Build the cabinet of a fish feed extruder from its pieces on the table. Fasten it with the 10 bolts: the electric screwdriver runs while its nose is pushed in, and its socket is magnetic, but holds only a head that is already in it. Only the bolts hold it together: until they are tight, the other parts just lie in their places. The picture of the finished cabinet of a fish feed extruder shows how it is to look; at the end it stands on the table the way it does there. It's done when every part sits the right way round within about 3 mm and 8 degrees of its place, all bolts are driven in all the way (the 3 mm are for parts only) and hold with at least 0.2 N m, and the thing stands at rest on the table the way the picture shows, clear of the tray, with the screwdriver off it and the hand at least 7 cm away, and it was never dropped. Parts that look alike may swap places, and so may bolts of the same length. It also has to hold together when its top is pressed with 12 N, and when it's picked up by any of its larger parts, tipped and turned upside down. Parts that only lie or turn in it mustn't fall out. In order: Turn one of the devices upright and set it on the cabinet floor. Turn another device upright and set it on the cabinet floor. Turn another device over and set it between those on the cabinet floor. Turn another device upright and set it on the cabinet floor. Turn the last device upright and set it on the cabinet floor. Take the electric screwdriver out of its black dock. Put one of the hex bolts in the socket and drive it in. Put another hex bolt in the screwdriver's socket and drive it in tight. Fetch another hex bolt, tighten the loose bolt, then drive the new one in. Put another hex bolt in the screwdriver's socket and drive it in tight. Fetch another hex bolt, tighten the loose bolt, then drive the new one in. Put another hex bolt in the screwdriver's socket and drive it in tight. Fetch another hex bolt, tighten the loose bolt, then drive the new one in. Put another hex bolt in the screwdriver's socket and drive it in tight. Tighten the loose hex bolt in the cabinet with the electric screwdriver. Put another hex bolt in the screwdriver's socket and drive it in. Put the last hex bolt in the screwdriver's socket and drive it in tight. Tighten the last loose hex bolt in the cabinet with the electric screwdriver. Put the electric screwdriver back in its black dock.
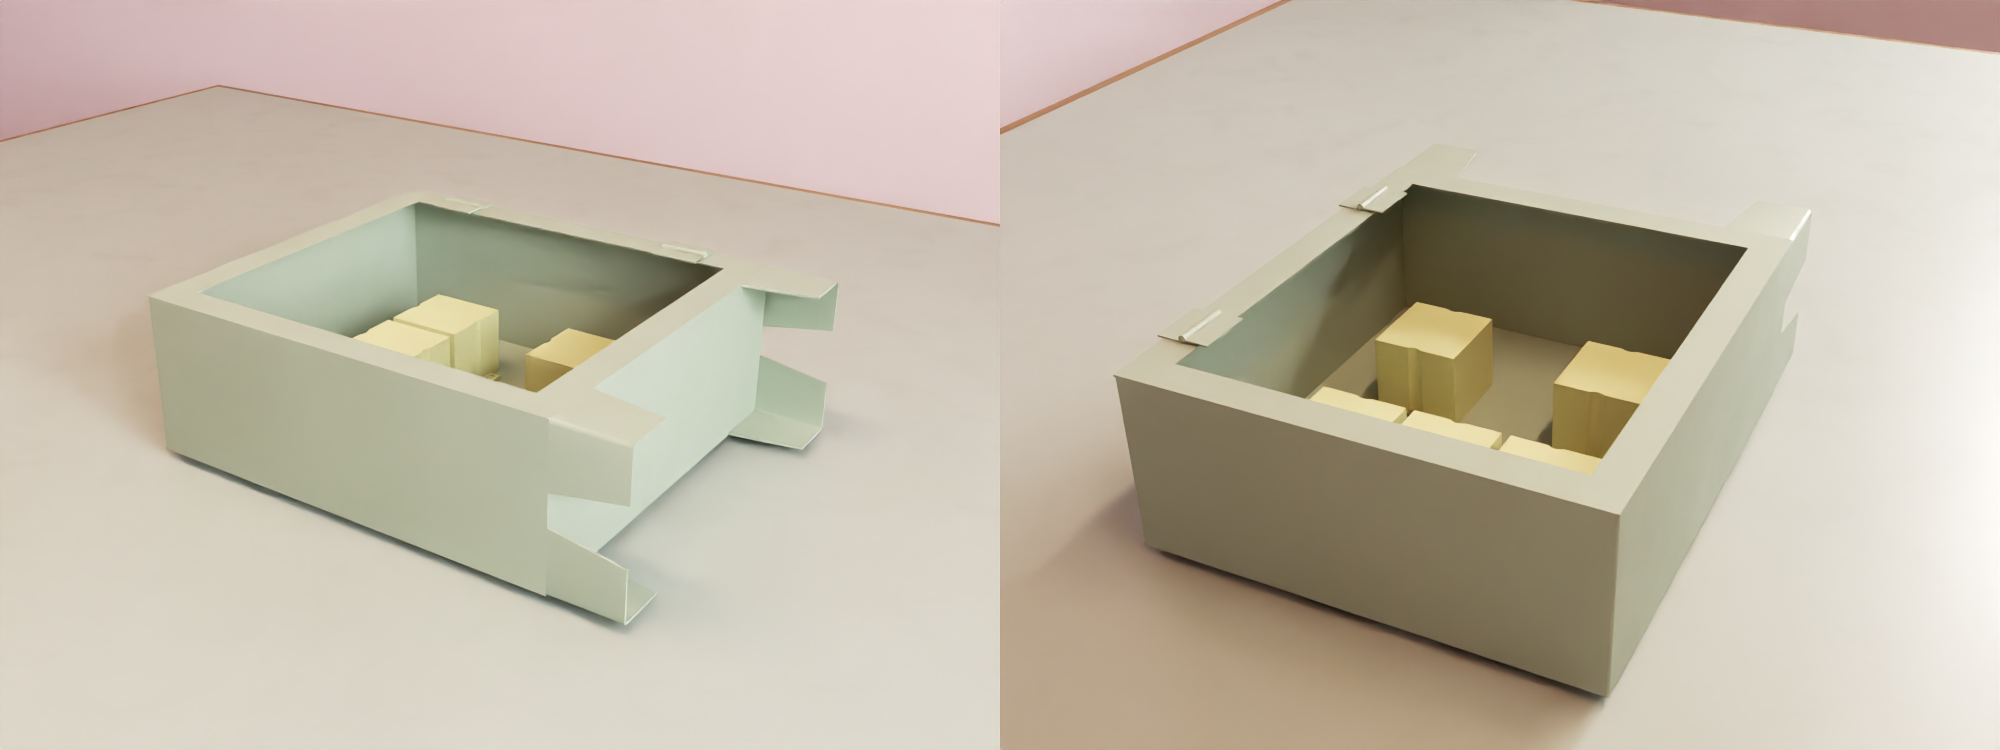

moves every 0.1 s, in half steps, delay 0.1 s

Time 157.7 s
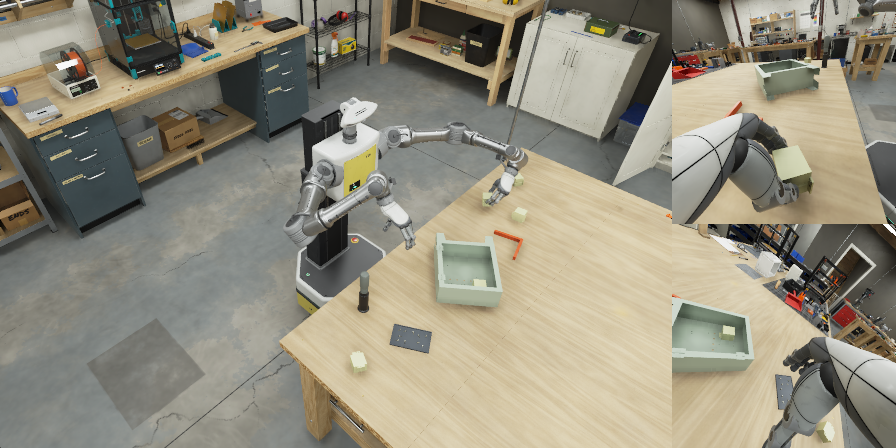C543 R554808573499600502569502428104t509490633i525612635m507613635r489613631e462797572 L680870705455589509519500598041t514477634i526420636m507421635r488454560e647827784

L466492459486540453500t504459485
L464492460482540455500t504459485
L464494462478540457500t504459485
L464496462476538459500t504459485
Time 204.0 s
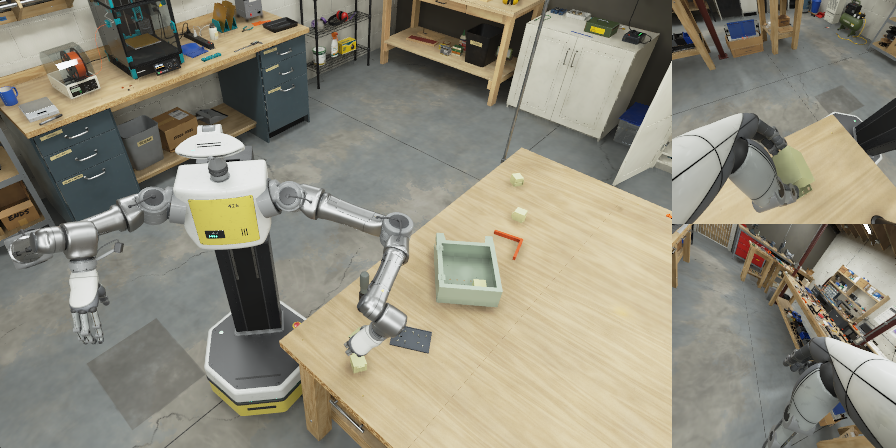C543 R342754440500600502508502400104t509490633i525612635m507613635r489613631e270745498 L515827478501576564572454552042t514478634i526421636m507420636r489453560e547771542

L548508548527446487500t502459485
L546508548527448485500t502459485
L546508548527448485500t502459485
L546506548525446485500t502459485
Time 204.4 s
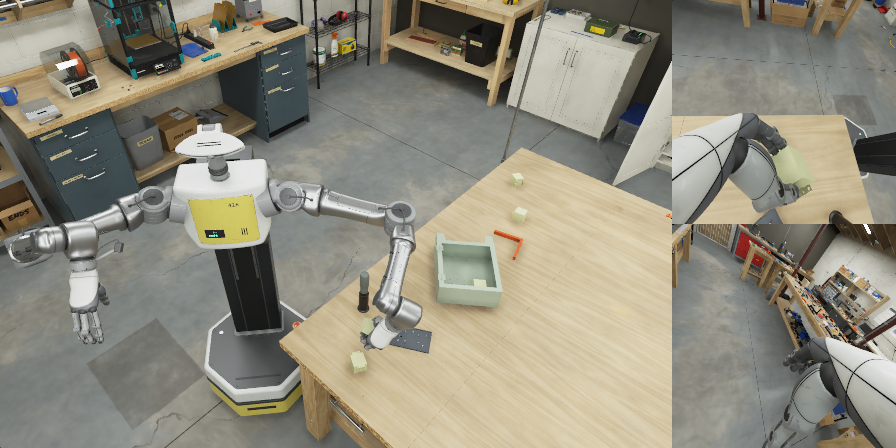C543 R342755440500600502508502400104t509490633i525612635m507613635r489613631e270745498 L524829487481564575543437564041t514478634i526421636m507420636r489453560e550766551

L548506548525446483500t502459485
L546506550525448483500t502459485
L546506550525448483500t502459485i498522494
L548506550523448483500t502459485
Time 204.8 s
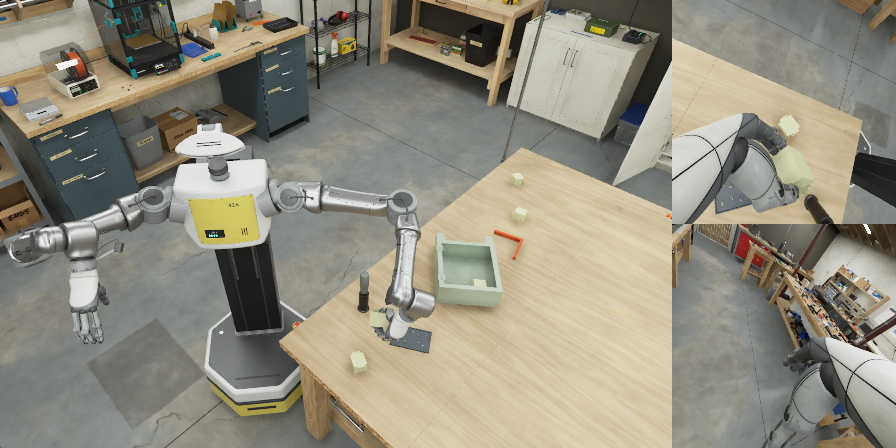C543 R342755440500600502508502400104t509490633i525612635m507613635r489613631e270745498 L533830496458553574510422562041t514478634i526421636m507420636r489453560e552760560

L550506552523446481500t502459485
L550504552523446481500t502459485
L550502552523448481500t502459485
L552504552523448481500t502459485
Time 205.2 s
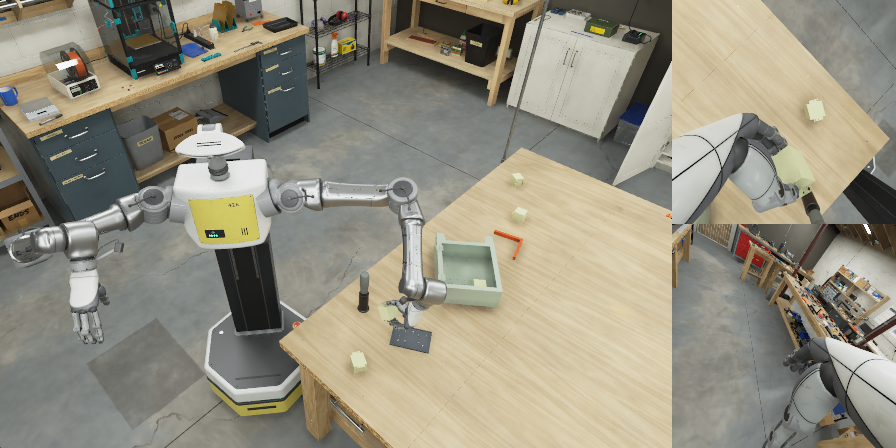C543 R342755440500600502508502400104t509490633i525612635m507613635r489613631e270745498 L543832505438549562478414546041t514478634i527421636m508420636r489453560e553754568

L554504552523448479500t502459485
L556504554523448479500t502460485
L558504556523448479500t502460485
L558504558521448477500t502460485
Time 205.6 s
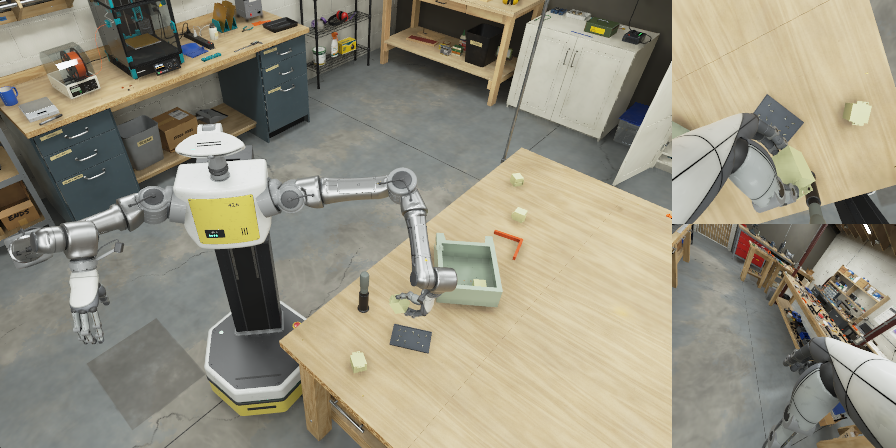C543 R342755440500600502508502400104t509490633i525612635m507613635r489613631e270745498 L555834514425550543453414518041t514478634i527421636m508420636r489453560e552748574

L558502558521448477500t502460485
L558500558519448477500t502459485
L558500560519448475500t502459485
L559500563519448473500t502459485
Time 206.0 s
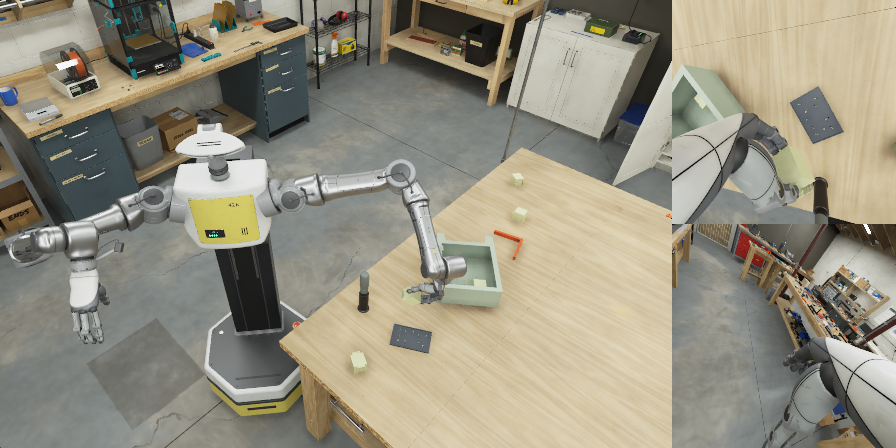C543 R342755440500600502508502400104t509490633i525612635m507613635r489613631e270745498 L568836525421558521439422485041t514478634i527421636m508420636r489453560e552742579

L561500565519448473500t502460485
L563498565517448473500t502460485
L563498567517448473500t502460485i497521494
L563498571517448473500t502460485
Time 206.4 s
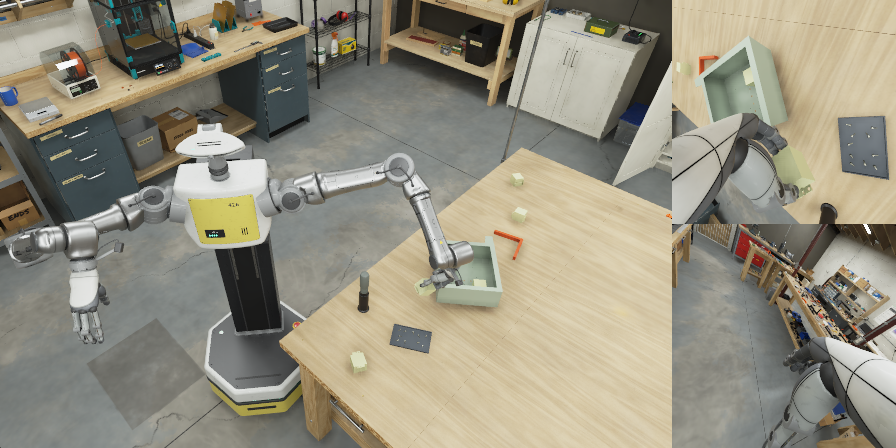C543 R342755440500600502508502400104t509490633i525612635m507613635r489613631e270745498 L583837537429571500438438451041t514478634i527421636m508420636r489453560e550737582

L559498572517450471500t502460485m498522493
L559498572517450469500t502460485
L559500568515450469500t502459485i497522494
L559502570513450467500t502460485
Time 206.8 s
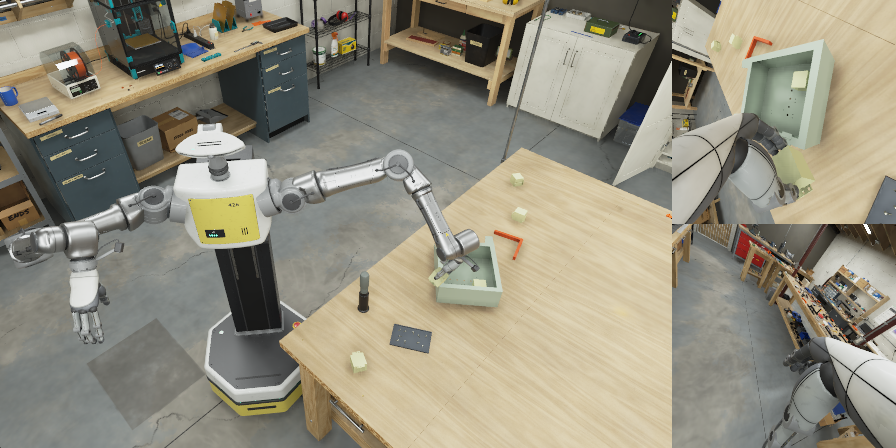C543 R342755440500600502508502400104t509490633i525612635m507613635r489613631e270745498 L596838550445583488448455427041t514478634i526421635m507420636r489453560e549734584

L557502570513450467500t502460485
L555504570513452467500t501460485
L549508566511456468500t501460485
L542512556509464472500t501460485i498521494
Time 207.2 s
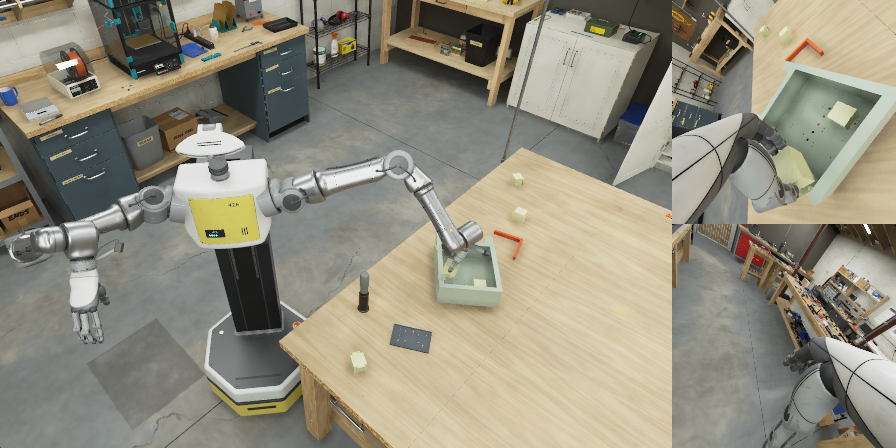C543 R342755440500600502508502400104t509490633i525612635m507613635r489613631e270745498 L612840566475595481473474407041t514478634i525421635m506420636r489453560e549734585

L530514543507472478500t501460485
L519516529505482484500t501460485
L509514516502490492500t501460485
L504508508502496496500t501460485
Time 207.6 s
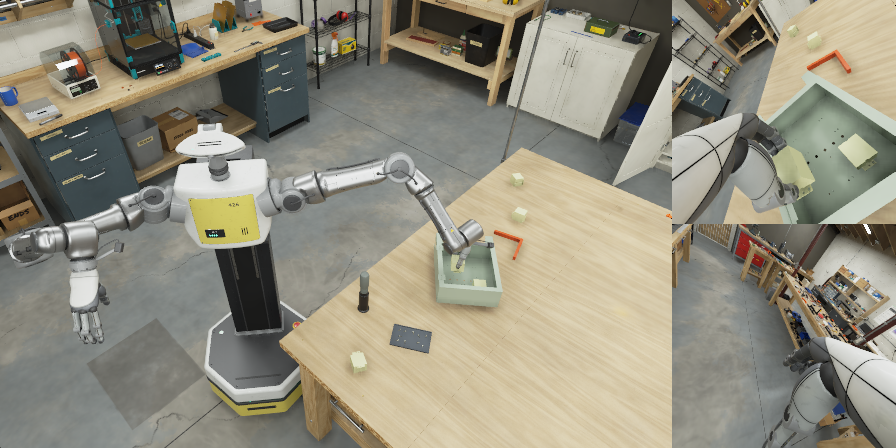C543 R342755440500600502508502400104t509490633i525612635m507613635r489613631e270745498 L619843574491598482487481403041t514478634i525421635m506420636r489453560e550737585

Lt501460485
Lt501460485
Lt501460485
Lt500460485
Lt500460485
Lt500460485
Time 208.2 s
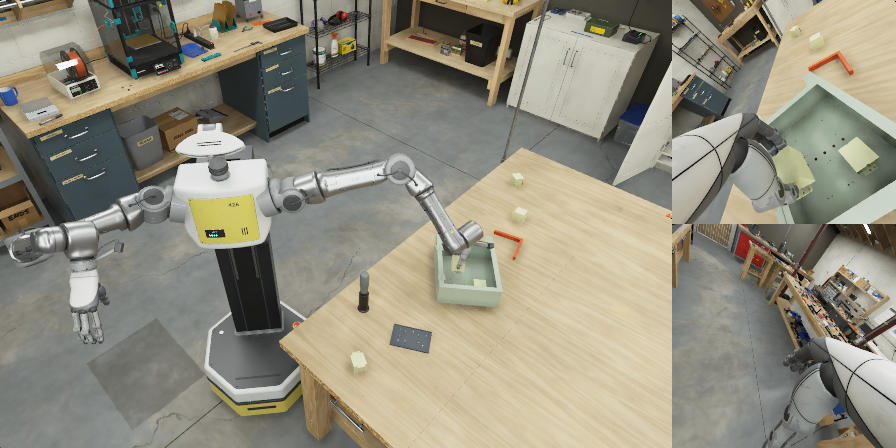C543 R342755440500600502508502400104t509490633i525612635m507613635r489613631e270745498 L619844575492598483488482402041t514478634i525421635m506420636r489453560e550738585

Lt500460485
Lt500460485
Lt500460485
Lt500460485
Lt500460485
Lt500460485
Lt500460485
Lt500460485
Lt499460485
Lt499460485
Lt499460485
Lt499460485m500522492
Lt499460485
Lt499460485
Lt499460485
Lt499460485
Lt499460485
Lt499460485
Lt499460485
Lt499460485
Lt499460485
Lt499460485
Lt499460485
Lt499460485
Lt499460485
Lt499460485
Lt499460485
Lt499460485
Lt499460485
Lt499459485
Lt499459485
Lt499460485
Lt499460485i498521495
Lt499460485
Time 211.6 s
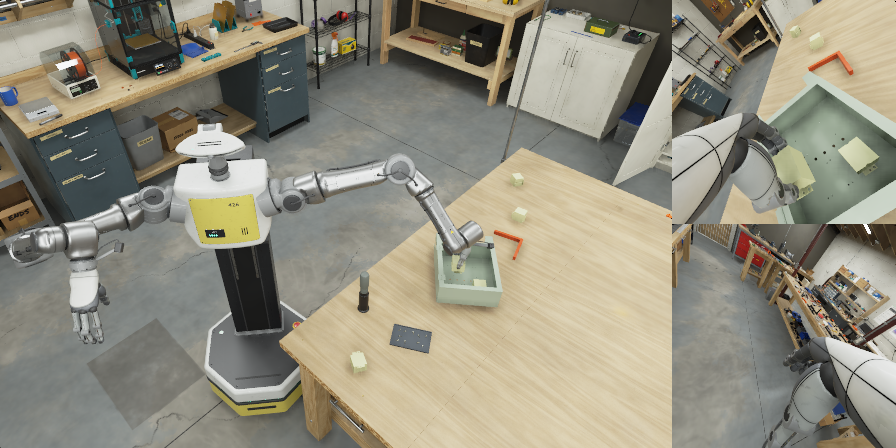C543 R342755440500600502508502400104t509490633i525612635m507613635r489613631e270745498 L619844575492598483488482402041t514478634i526421635m508420636r489453560e550738585

Lt499460485
Lt499460485
Lt499461486i497520495
Lt498461486m498521493
Lt498461487
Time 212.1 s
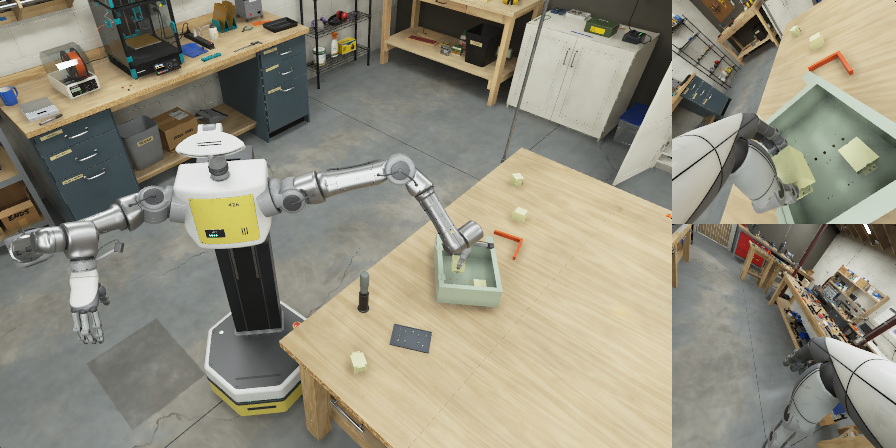C543 R342755440500600502508502400104t509490633i525612635m507613635r489613631e270745498 L619844575492598483488482402041t514478634i526421636m508420636r489453560e550738585

Lt498462487
Lt498462487
Lt498462487
Lt498461487
Lt498461487
Lt498462487
Lt498462487
Lt498461487
L498498502500498500500t498461487
L496504502502498502500t498461487
L496514502504498502500t498462487
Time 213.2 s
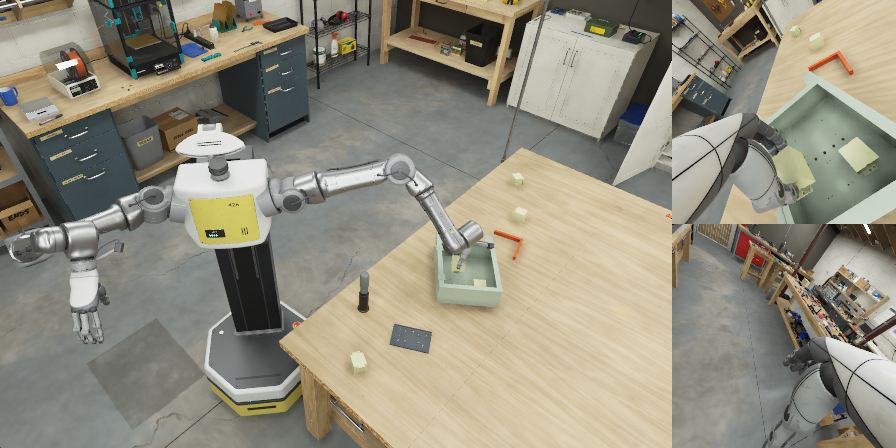C543 R342755440500600502508502400104t509490633i525612635m507613635r489613631e270745498 L619844575493598483489482402041t514478634i526421636m507420636r489453560e550738585

L496530500506496502500t498462487
L496540500508496502500t498462487i498519495
L496550500506496502500t498461487
L496556498504498502500t498461487
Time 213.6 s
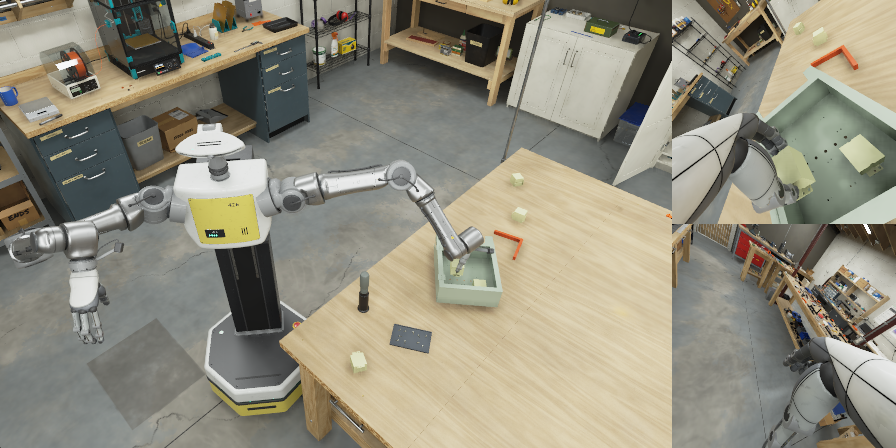C543 R342755440500600502508502400104t509490633i525612635m507613635r489613631e270745498 L619850575491599486491486401041t514478634i526421636m507420636r489453560e552745584

L496558496t498461487e507556480
L496556494t498462487
L496550490t498462487
L496544492t498462487
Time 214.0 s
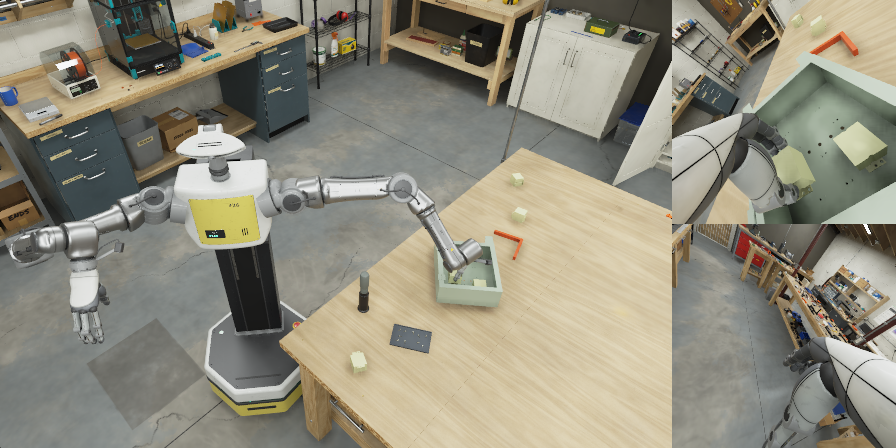C543 R342755440500600502508502400104t509490633i525612635m507613635r489613631e270745498 L618863574489599488492487401041t514478634i526421636m507420636r489453560e553756581

L496536494t498461487
L496526496t498461487
L496516498t498461487
L496508500t498462487
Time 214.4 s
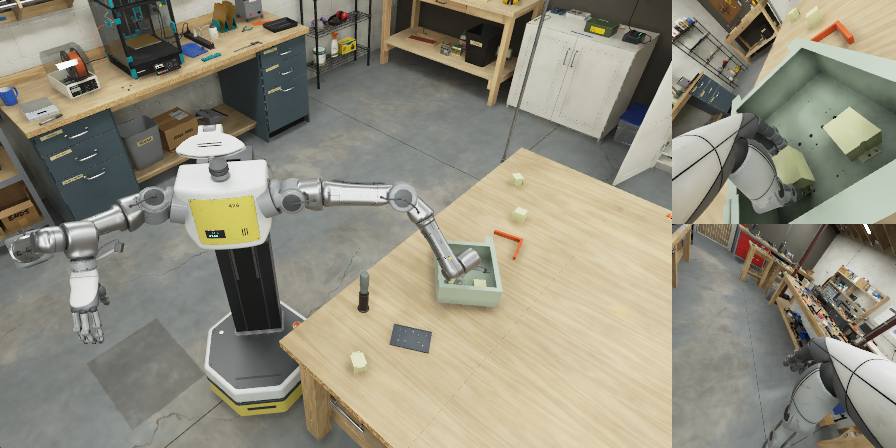C543 R342755440500600502508502400104t509490633i525612635m507613635r489613631e270745498 L618871572490599488492487401041t514478634i526421636m507420636r489453560e553764579

L498502502t498462487
Lt498462487
Lt498462487
Lt498461487
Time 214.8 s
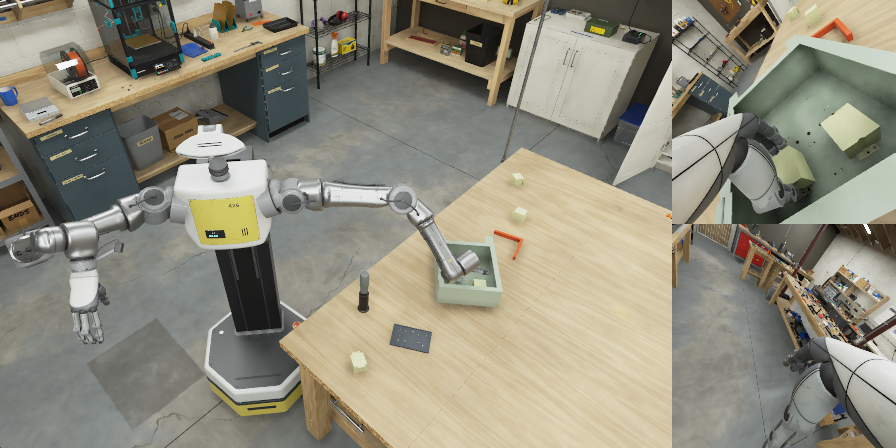C543 R342755440500600502508502400104t509490633i525612635m507613635r489613631e270745498 L618873572490599488492487401041t514478634i526421636m507420636r489453560e553765578

Lt498461487
Lt498462487
Lt498462487
Lt497462487
Lt498462487
Lt497461487
Lt497461487
Lt497462487
Lt497462487
Lt497462487
Lt497462487
Lt497461487
Lt497461487
Lt497462487
Lt497462487
Lt497462487
Lt497462487
Lt497462486
Lt497462486
Lt497461486
Lt497461486i497520495m499521492
Lt497460486
Lt497460486
Lt497460486m499522492
Lt497460485i498521494
Lt497460485
Lt497460486
Lt497459486
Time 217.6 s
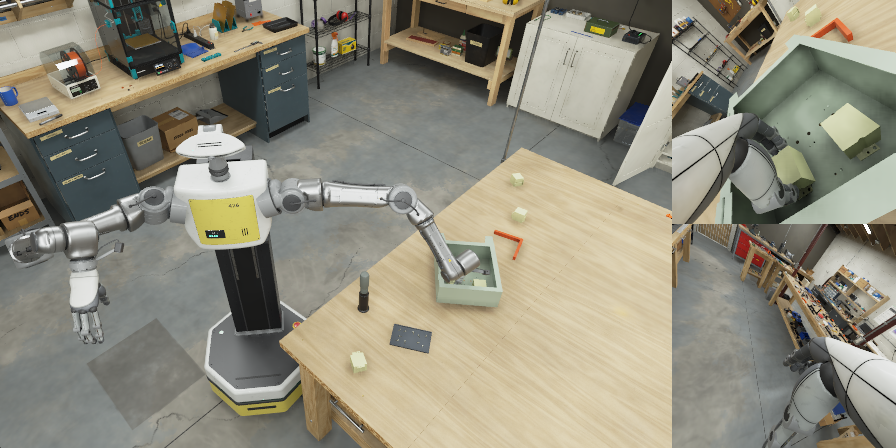C543 R342755440500600502508502400104t509490633i525612635m507613635r489613631e270745498 L618873572490599488492487401041t514478634i526421635m507420636r489453560e553765578

Lt497459486
Lt497460486
Lt497460486i498520495
Lt497460486
Lt497460486m499521492
Lt497461486
Lt497461486
Lt497461486
Lt497461486
Lt497461486
Lt497461486
Lt497461486
Lt497461486
Lt497461486
Lt497461486
Lt497461486
Lt497461486
Lt497461486
Lt497461486
Lt497461486
Lt497461486
Lt497461486
Lt496461486
Lt496461486
Lt496461486
Lt496461486
L496498502t496461486
L496500502t496461486
L496502504t496461486
L496504504502498500500t496461486
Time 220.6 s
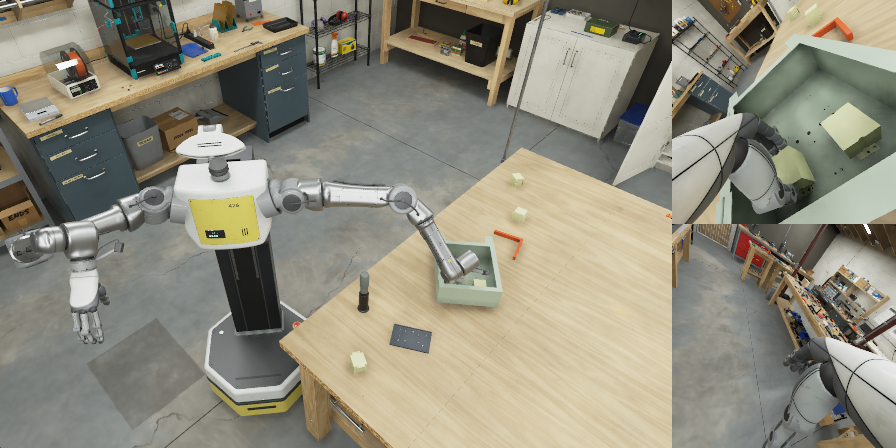C543 R342755440500600502508502400104t509490633i525612635m507613635r489613631e270745498 L618873572490599488492487401041t514478634i526421635m507420636r489453560e553765579

L498504504t496461486
L498504502t496461486
L498504502t496461486
L496506502t496461486
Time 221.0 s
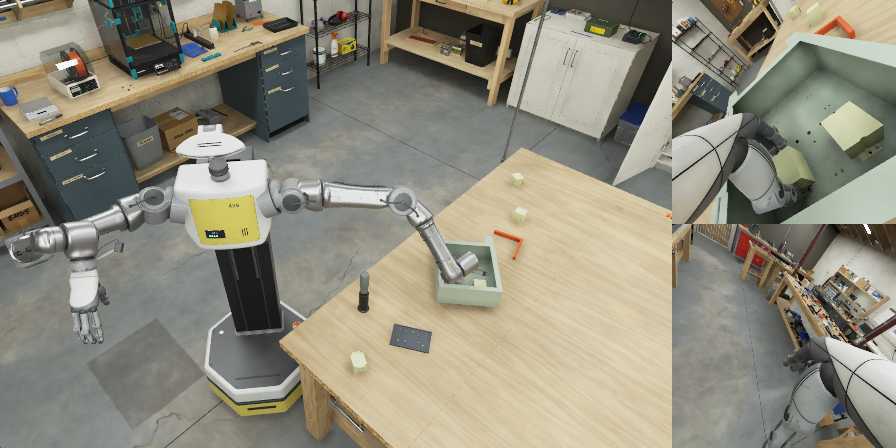C543 R342755440500600502508502400104t509490633i525612635m507613635r489613631e270745498 L618874572490599489493488401041t514478634i526421635m507420636r489453560e553767578

Lt496460486
L498508502t497460486
Lt497460486
Lt497459486
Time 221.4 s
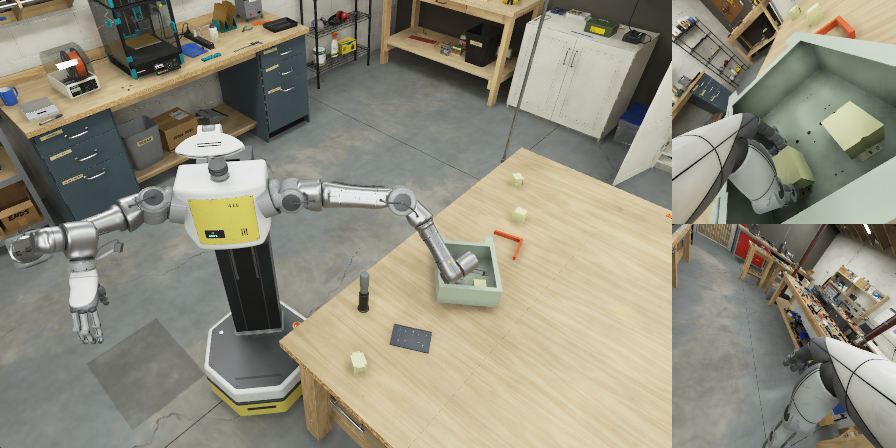C543 R341755440500600502508502400104t509490633i525612635m507613635r489613631e270745498 L618874572490599489493488401041t514479634i526422635m507421635r489453560e553767578

Lt497459486
Lt496460486
Lt496460486
Lt496460486
Lt497459485
Lt497459485
Lt497459485
Lt497459485
Lt497459485
Lt497459485
Lt497459485
Lt496459485
Lt496459485i497520494
Lt496459485
Lt496459485m500521492
Lt496459485
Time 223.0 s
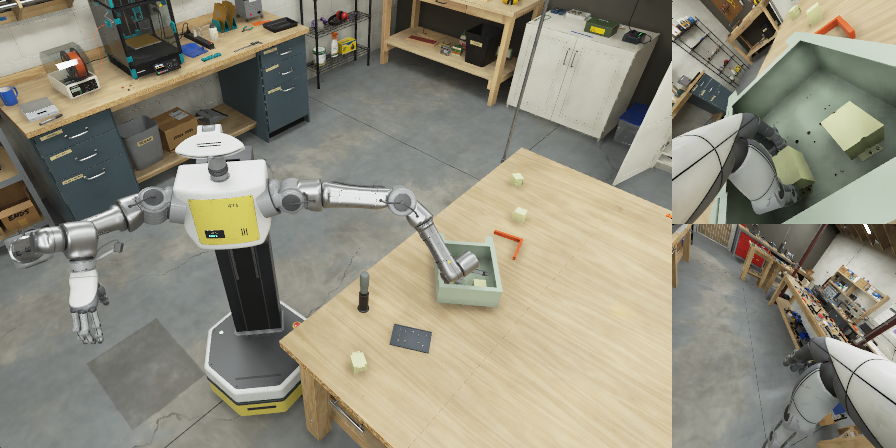C543 R341755440500600502508502400104t509490633i525612635m507613635r489613631e270745498 L618875572490599489493488401041t514479634i526422635m507421635r489453560e553767578

Lt496459485i498519495m499520493
Lt496459485
Lt497459485
Lt497459485
Lt497459485
Lt497459485
Lt497459485
Lt497459485
Lt497459485
Lt497459486
Lt497459486
Lt497459485
Lt497459485
Lt497459485
Lt497459486
Lt497459486
Lt497459485
Lt497459485
Lt497459486
Lt497459486
Lt497459485
Lt497459485
Lt497459486
Lt497459486
Lt497459485
Lt497459485
Lt497459486
Lt497459486
Lt497459485
Lt497459485
Lt497459486
Lt497459486
Lt497459486
Lt497459485
Lt497459485
Lt497459486
Lt497459486
Lt497459486
Lt497459485
Lt497459485
Lt497459486
Lt497459486
Lt497459486
Lt497459485
Lt497459485
Lt497459486
Lt497459486
Lt497459486
Lt497459485
Lt497459485
Lt497459486
Lt497459486
Lt497459486
Lt497459485
Lt497459485
Lt497459486
Lt498459486
Lt498459485
Lt498459485
Lt498459485
Lt498459486
Lt498459486
Lt498459485
Lt498459485
Lt498459485
Lt498459486
Lt498459486
Lt498459485
Lt498459485
Lt498459485
Lt498459486
Lt498459486
Lt498459485
Lt498459485
Lt498459486
Lt498459486
Lt498459485
Lt498459485
Lt498459486
Lt498459486
Lt498459486
Lt498459485
Lt498459485
Lt498459486
Lt498459486
Lt498459486
Lt498459485
Lt498459485
Lt498459486
Lt498459486
Lt498459486
Lt498459485
Lt498459485
Lt498459486
Lt498459486
Lt498459486
Lt498459485
Lt498459485
Lt498459486
Lt498459486
Lt498459486
Lt498459485
Lt498459485
Lt498459486
Lt498459486
Lt498459486
Lt498459485
Lt498459485
Lt498459486
Lt498459486
Lt498459486
Lt498459485
Lt499459486
Lt499459486
Lt499459486
Lt499459485
Lt499459485
Lt499459486
Lt499459486
Lt499459486
Lt499459486
Lt499459486
Lt499459486
Lt499459486
Lt499459486
Lt499459486
Lt499459486m498521493
Lt499459486
Lt499459485
Lt499458485
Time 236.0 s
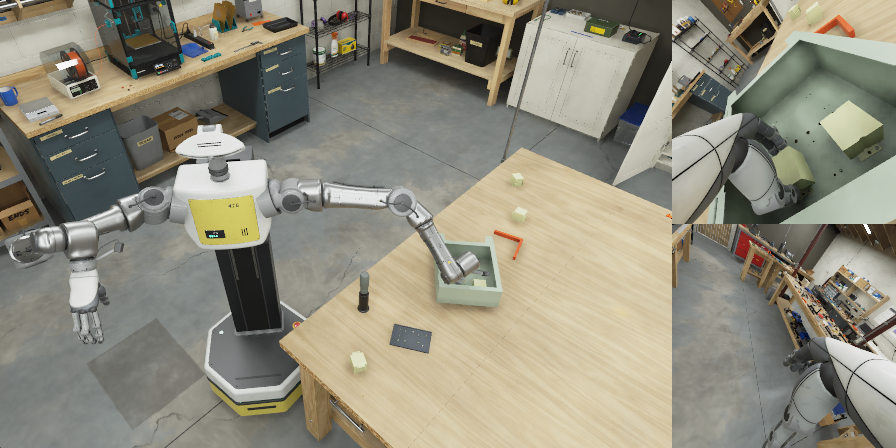C543 R342755440500600502508502400104t509490633i525612635m507613635r489613631e270745498 L618875572490599489493488401041t514479633i526422635m507421635r489453560e553768578

Lt499458485
Lt499459485
Lt499459485
Lt499459485
Lt499458485
Lt499458485
Lt499459485
Lt499459485
Lt499459485
Lt499458485
Lt498458485
Lt498459485
Lt498459485
Lt498459485
Lt498458485
Lt498458485
Lt498458485
Lt498459485
Lt498459485
Lt498459485
Lt498458485
Lt498458485
Lt498459485
Lt498459485
Lt498459485
Lt498458485
Lt498458485
Lt498459485
Lt498459485
Lt498459485
Lt498459485
Lt498459485
Lt498459485
Lt498459485
Lt498459485
Lt498459485
Lt498459485
Lt498459485
Lt498459485
Lt498459485
Lt498459485
Lt498459485
Lt497460487i498517496m499520493
Lt497462488i499516496m499519493
Lt497473493i499511498m500513496
Lt499492499i499503500m500504499
Lt500500499i499500500m499500500
Lt500500499i500499500m499499500
Lt500499500m500499500
Lt500499500i500499500m500499500
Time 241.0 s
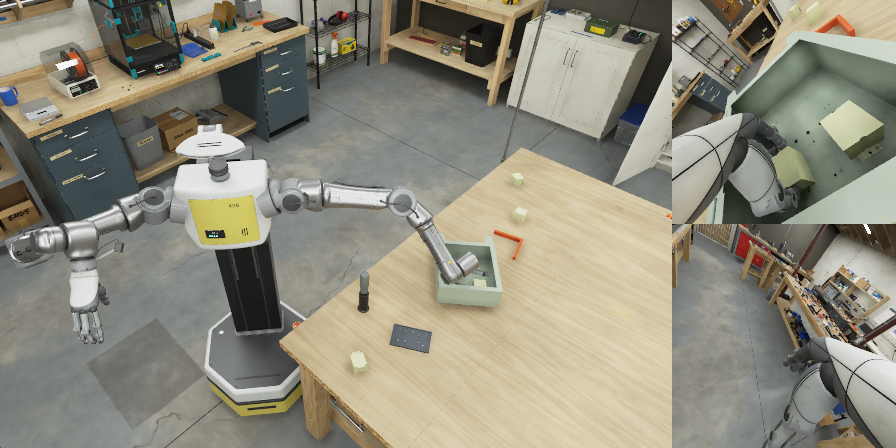C543 R342755440500600502508502400104t509490633i525612635m507613635r489613631e270745498 L618875572490599489493488401046t513482633i526421635m507420636r489453560e553768578

Lt499503500i500495500m500495500
Lt499505501i499492500m500493500r500502505
Li500494500m500495500
Lt500500501i500498500m500499500r500501506
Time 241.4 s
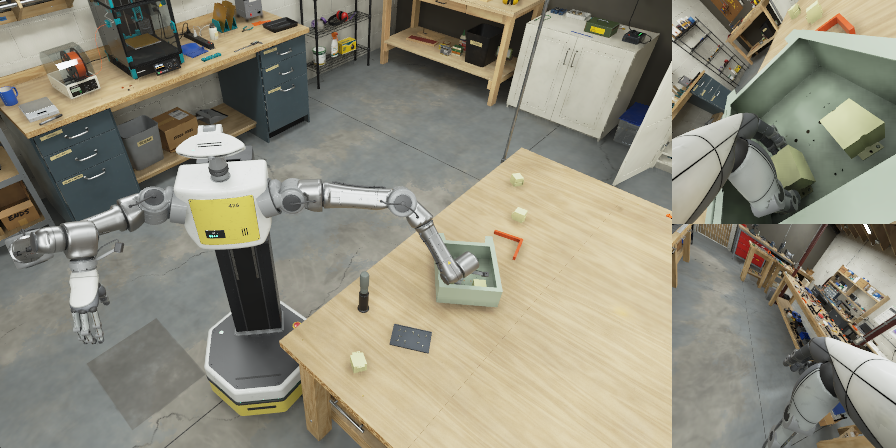C543 R342755440500600502508502400104t509490633i525612635m507613635r489613631e270745498 L618876572490599489493488401056t513486634i526414635m507414636r489455563e553768578

L498496500t500499500i500499500m500499500r500501506
L498492500r500501505
L498486502r500501503
L498474504
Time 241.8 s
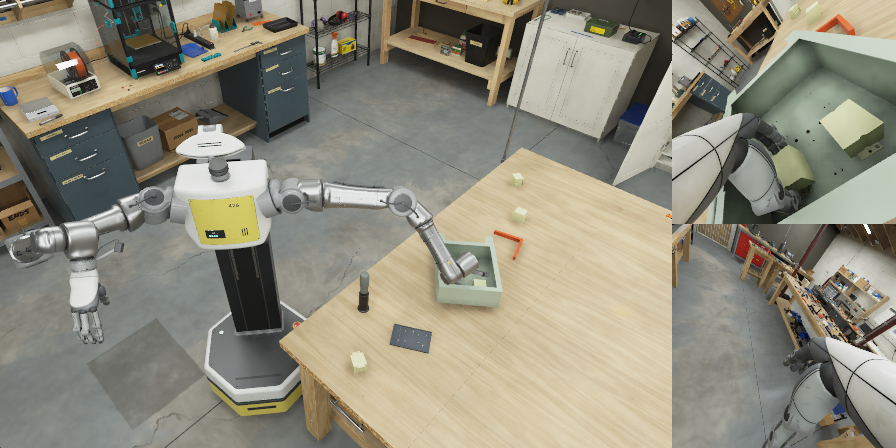C543 R342755440500600502508502400104t509490633i525612635m507613635r489613631e270745498 L618875572490599489493488401057t513486634i526413635m507412636r489456570e553768578

L500464506r500500501
L502450508
L500440510
L500428512
